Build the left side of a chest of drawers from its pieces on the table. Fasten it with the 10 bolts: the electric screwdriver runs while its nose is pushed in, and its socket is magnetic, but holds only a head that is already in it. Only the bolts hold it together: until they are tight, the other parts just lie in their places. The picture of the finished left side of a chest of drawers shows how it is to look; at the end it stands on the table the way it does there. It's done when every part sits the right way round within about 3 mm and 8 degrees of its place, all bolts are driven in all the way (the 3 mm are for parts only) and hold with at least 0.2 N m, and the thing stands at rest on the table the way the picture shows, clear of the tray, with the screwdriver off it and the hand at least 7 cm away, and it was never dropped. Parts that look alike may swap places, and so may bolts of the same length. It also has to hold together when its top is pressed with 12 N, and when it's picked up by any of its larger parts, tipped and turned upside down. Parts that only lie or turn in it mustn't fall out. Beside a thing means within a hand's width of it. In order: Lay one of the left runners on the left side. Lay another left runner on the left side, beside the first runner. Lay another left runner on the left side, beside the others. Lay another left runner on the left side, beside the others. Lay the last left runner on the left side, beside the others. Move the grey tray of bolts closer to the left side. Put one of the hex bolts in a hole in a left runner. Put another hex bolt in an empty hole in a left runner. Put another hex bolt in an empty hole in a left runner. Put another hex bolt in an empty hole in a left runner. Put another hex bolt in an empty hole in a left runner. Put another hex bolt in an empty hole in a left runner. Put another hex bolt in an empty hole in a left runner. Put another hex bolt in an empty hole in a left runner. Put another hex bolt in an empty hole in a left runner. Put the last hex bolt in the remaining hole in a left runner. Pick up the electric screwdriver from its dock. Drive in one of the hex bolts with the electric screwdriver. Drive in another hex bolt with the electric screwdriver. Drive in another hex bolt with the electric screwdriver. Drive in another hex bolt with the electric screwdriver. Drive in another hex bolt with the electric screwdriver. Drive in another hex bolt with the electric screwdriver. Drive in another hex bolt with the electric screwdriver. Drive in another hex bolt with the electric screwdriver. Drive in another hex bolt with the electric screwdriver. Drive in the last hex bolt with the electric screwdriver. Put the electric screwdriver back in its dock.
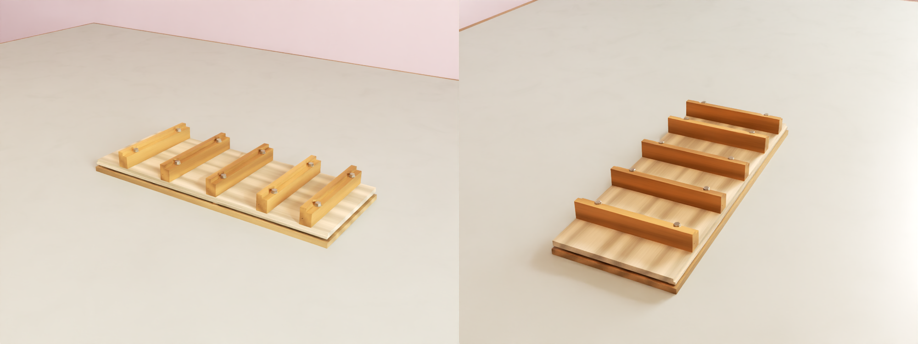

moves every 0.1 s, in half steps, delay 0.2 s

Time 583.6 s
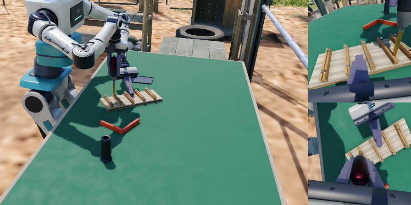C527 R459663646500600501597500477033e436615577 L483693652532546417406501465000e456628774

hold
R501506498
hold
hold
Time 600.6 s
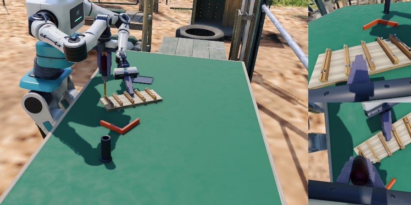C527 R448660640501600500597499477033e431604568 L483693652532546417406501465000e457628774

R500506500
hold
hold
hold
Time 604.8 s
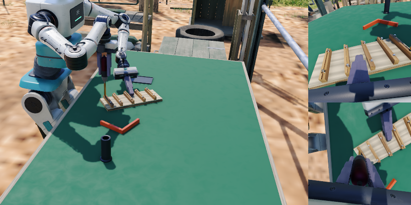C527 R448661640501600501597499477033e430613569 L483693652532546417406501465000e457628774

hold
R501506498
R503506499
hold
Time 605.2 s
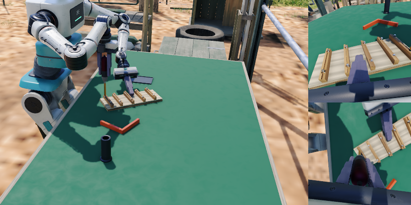C527 R448661640501600501597500477033e430613569 L483693652532546417406501465000e457628774

hold
R500504500500500500500
hold
hold
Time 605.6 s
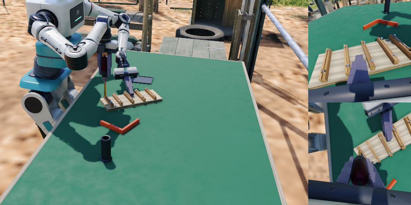C527 R448661640500600501597500477033e430613569 L483693652532546417406501465000e457628774

hold
R500506500
hold
R500504500
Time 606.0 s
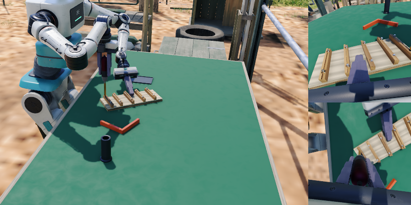C527 R448661640501600500597499477033e430613569 L483693652532546417406501465000e457628774

hold
hold
R501506498
hold
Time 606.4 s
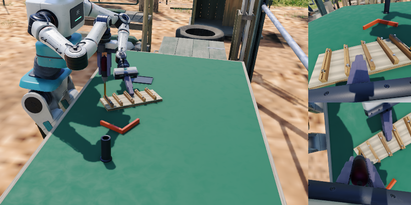C527 R448661640501600500597499477033e431613569 L483693652532546417406501465000e457628774

hold
hold
hold
hold
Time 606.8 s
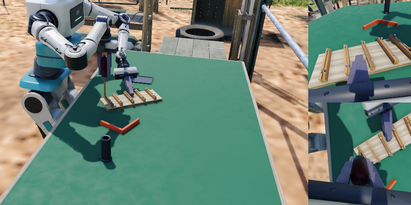C527 R448661640501600501597499477033e430613569 L483693652532546417406501465000e457628774

hold
hold
hold
hold
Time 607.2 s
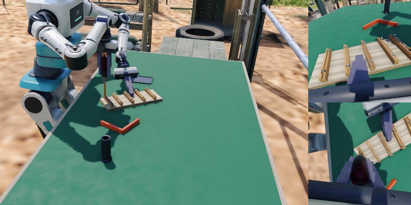C527 R448661640501600501597499477033e430613569 L483693652532546417406501465000e457628774

Re500530507
hold
hold
hold
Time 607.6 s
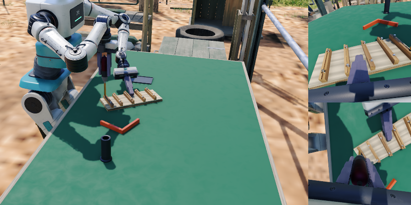C527 R448661640501600501597499477033e430616570 L483693652532546417406501465000e457628774

R502504501
hold
R502506501
R499506502
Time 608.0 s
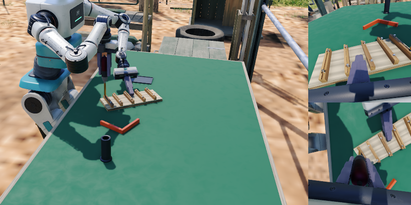C527 R448661640501600500597499477033e431617570 L483693652532546417406501465000e457628775

R497504501
R498504499
R498506499
R499506497
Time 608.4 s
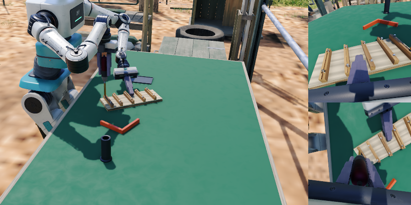C527 R448661640501600500597499476033e431617571 L483693652531546417406501465000e457628775

hold
R499506497
R499506497
hold
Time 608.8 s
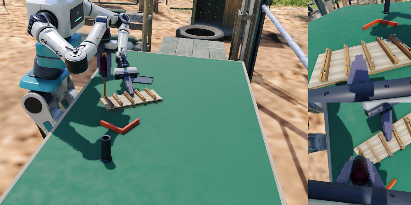C527 R448661640501600501597499476033e430617570 L483693652532546417406501465000e457628775

R502506497
hold
hold
R503504499
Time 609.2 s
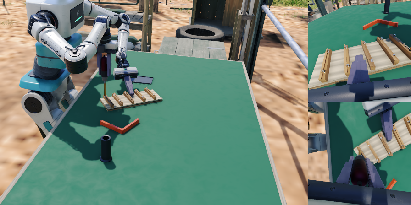C527 R448662640501600501597500477033e430617570 L483693652532546417406501465000e457628775

R503506499
R503506499
hold
R502504501
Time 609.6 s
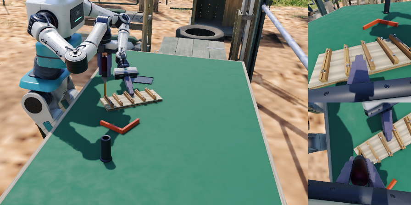C527 R448662640500600501597500477033e430617570 L483693652532546417406501465000e457628775

R502506501
R500506500
hold
R499504497
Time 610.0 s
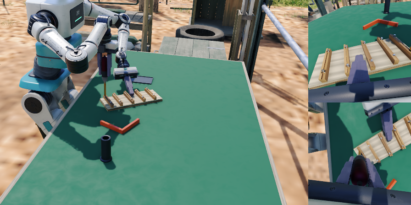C527 R448662640500600500597500477033e431617570 L483693652532546417406501465000e457628775

hold
hold
R500506500
hold
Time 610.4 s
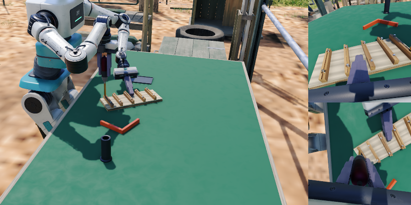C527 R448662640501600501597499477033e430617570 L483693652532546417406501465000e457628775

hold
hold
hold
hold
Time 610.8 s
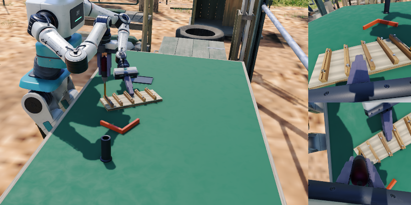C527 R448662640501600501597499477033e430617570 L483693652532546417406501465000e457628775

Re498516503
hold
R501506498
hold
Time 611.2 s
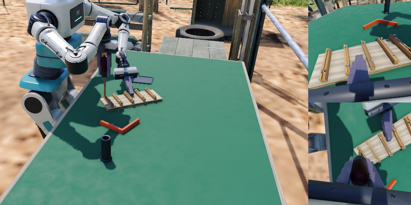C527 R448662640501600501597499477033e430618571 L483693652532546417406500465000e457628774

R502506497
hold
hold
R501504498
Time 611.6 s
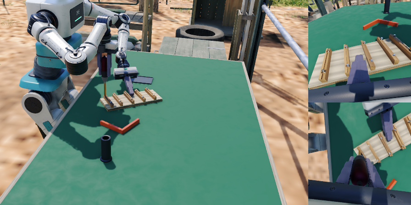C527 R448662640501600501597500477033e430619571 L483693652532546417406501465000e457628775

hold
R502506501
hold
R500504500
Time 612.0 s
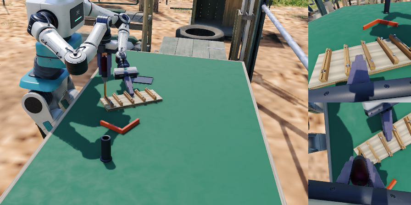C527 R448662640501600501597500477033e430619570 L483693652532546417406501465000e457628775

R500504500
R498506499
hold
R498506499
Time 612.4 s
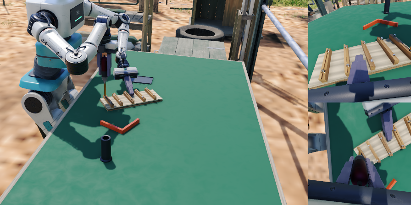C527 R448662640501600500597499477033e430619571 L483693652532546417406501465000e457628775

hold
hold
R499506497
hold
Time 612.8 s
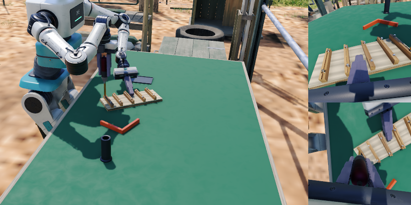C527 R448662640501600501597499477033e430619571 L483693652532546417406500465000e457628775

hold
R499506497
R501506496
R502506497
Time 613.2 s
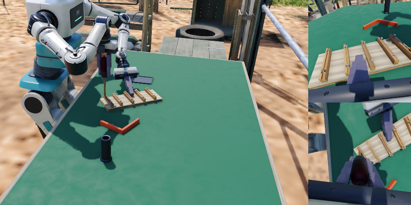C527 R448662640501600501597499477033e430619570 L483693652532546417406500465000e457628775

hold
hold
R500506500
hold
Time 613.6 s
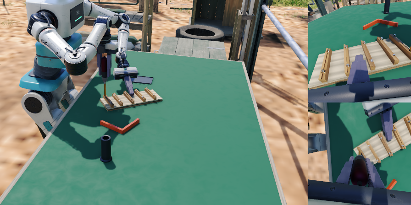C527 R448662640501600501597500477033e430619570 L483693652532546417406500465000e457628775

hold
hold
hold
hold
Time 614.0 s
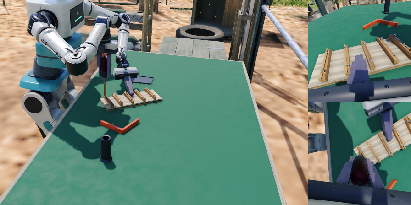C527 R448662640501600501597499477033e430619570 L483693652532546417406500465000e457628775

hold
hold
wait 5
R498506499
R497506498
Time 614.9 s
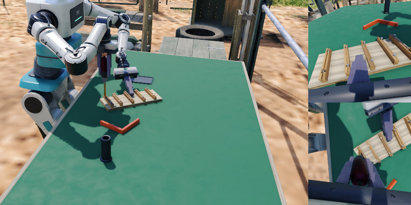C527 R448662640501600501597499477033e430619570 L483693652532546417406500465000e457628775

R498506496
R499504494
R501506496
hold
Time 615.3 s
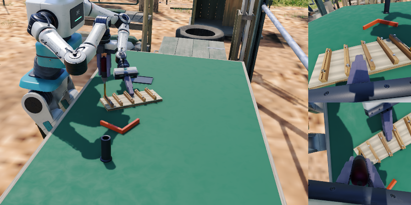C527 R448662640502600501597499477033e430619570 L483693652531546417406500465000e457628775

R502506497
R502506497
R504506498
R503506499
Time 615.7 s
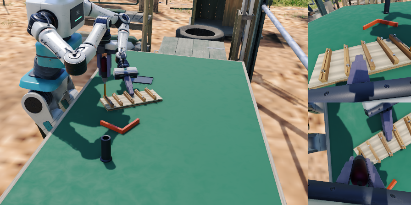C527 R448662639501600502597500477033e429619570 L483693652531546417406500465000e457628775

R503506499
R502506501
hold
R502506501
